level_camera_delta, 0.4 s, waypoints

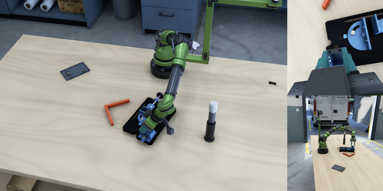R -55 1210 1034, -43 86 27, 54 1 84, 36. Camera 1287, -4 70 71, 100 5 0

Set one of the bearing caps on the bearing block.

R501507500500500500464
